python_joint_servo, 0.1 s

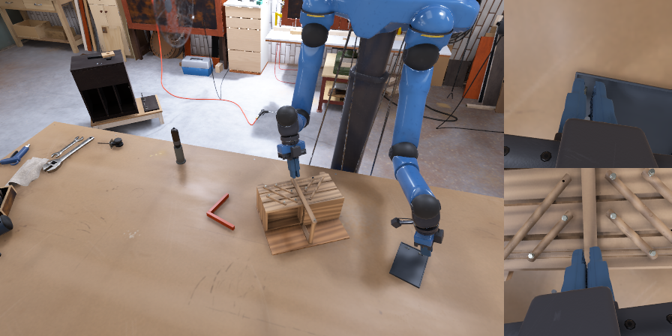R joints -16 24 106 18 -109 -32, 562 -7 165, 24 37 -90, 84 -54 0, 6. L joints 24 28 77 -21 -106 60, 521 495 46, -15 31 -94, 99 2 -15, 10. Torso joints 604. Base. Camera 1336 359 948, -60 -44 -67, -58 81 -1
right.servo_j([-0.286, 0.413, 1.851, 0.309, -1.895, -0.564])
right.gripper.move(0.006)
left.servo_j([0.417, 0.494, 1.347, -0.363, -1.845, 1.047])
left.gripper.move(0.010)
torso.move(0.604)
base.move(0.000, 0.000, 0.000)

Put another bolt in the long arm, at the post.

right.servo_j([-0.286, 0.413, 1.851, 0.310, -1.895, -0.564])
right.gripper.move(0.000)
left.servo_j([0.416, 0.485, 1.323, -0.375, -1.814, 1.054])
